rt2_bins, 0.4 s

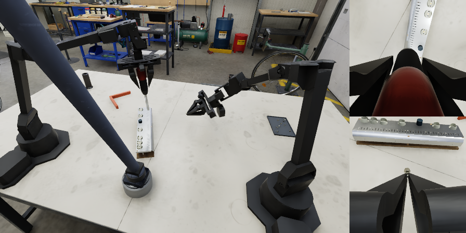R 329 -112 100, -27 76 -59, 90 41 12, 2. L 263 64 253, 4 -6 -100, -48 87 -7, 34. Camera -310 -211 571, 77 20 -60, 26 -97 1

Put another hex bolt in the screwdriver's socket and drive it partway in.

0 103 190 136 152 154 128 255 128 128 128 128 128 128 164
